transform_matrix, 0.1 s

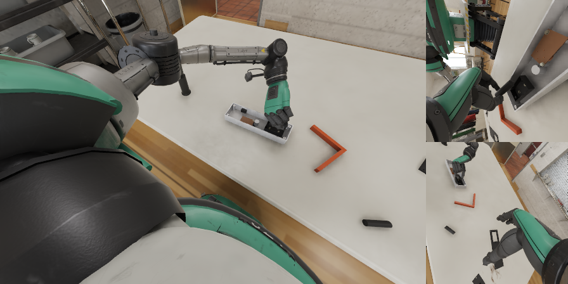R 404 -408 317, 0 0 -100, 76 65 0, 96, tips 15 -12 123, 21 102 125, 4 106 125, -13 106 121, -28 104 102. L 478 41 75, 5 -66 -75, 100 7 1, 4, tips 15 -33 124, 16 -60 124, 6 -45 63, -10 -43 56, -22 -42 51. Base. Head 35 54. Camera 122 42 493, 35 34 -87, 57 -82 -9
right matrix: -0.650 0.760 -0.002 0.404 0.760 0.650 0.004 -0.408 0.005 0.001 -1.000 0.317; gripper: 0.096; thumb: 0.015 -0.012 0.123; index: 0.021 0.102 0.125; middle: 0.004 0.106 0.125; ring: -0.013 0.106 0.121; little: -0.028 0.104 0.102
left matrix: -0.046 0.997 0.054 0.478 0.748 0.071 -0.660 0.041 -0.662 0.010 -0.750 0.075; gripper: 0.004; thumb: 0.015 -0.033 0.124; index: 0.016 -0.060 0.124; middle: 0.006 -0.045 0.063; ring: -0.010 -0.043 0.056; little: -0.022 -0.042 0.051
base: 0.000 0.000 0.000
head: 0.617 0.943

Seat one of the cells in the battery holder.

right index: 0.021 0.105 0.125; middle: 0.004 0.107 0.125; ring: -0.013 0.107 0.121; little: -0.028 0.105 0.102
left matrix: -0.024 0.995 0.092 0.478 0.760 0.078 -0.645 0.039 -0.649 0.054 -0.758 0.064; gripper: 0.000; thumb: 0.016 -0.045 0.121; index: 0.018 -0.049 0.121; ring: -0.011 -0.043 0.056; little: -0.021 -0.041 0.051
head: 0.615 0.943
